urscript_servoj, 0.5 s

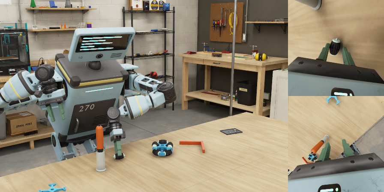R joints 102 75 -39 127 -76 106 97, 392 -337 272, 16 15 -97, -67 -71 -22, 39. L joints 118 10 -111 123 -132 78 12, 394 -28 25, 43 -16 -89, -83 31 -45, 40. Torso joints 360. Base. Camera 1826 -922 707, -78 58 -22, 60 80 -1
servoj([1.7743, 1.3035, -0.6816, 2.2167, -1.3182, 1.8482, 1.6904]) # right
rq_move(165) # right
servoj([2.0512, 0.1701, -1.9367, 2.1403, -2.3068, 1.3588, 0.2086]) # left
rq_move(162) # left
set_torso([0.360])
set_base([0.000, 0.000, 0.0000])

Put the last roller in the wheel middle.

servoj([1.7746, 1.3037, -0.6814, 2.2181, -1.3193, 1.8480, 1.6903]) # right
servoj([2.0623, 0.1622, -1.8552, 1.9556, -1.9282, 1.3038, -0.0568]) # left
rq_move(163) # left
